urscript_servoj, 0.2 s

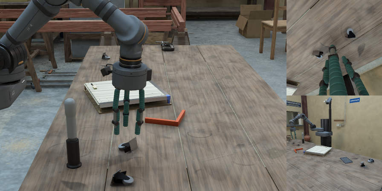R joints 44 -30 37 91 -17 67 -41, 545 -202 130, -7 5 -100, 12 -99 -6, 56. Torso joints 711. Base. Camera 586 -1400 649, 1 94 -33, 100 -1 -1
servoj([0.7751, -0.5163, 0.6396, 1.5846, -0.2924, 1.1633, -0.7194])
rq_move(143)
set_torso([0.711])
set_base([0.000, 0.000, 0.0000])

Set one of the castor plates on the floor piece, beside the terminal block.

servoj([0.7795, -0.4183, 0.7305, 1.4240, -0.3359, 1.2568, -0.7914])
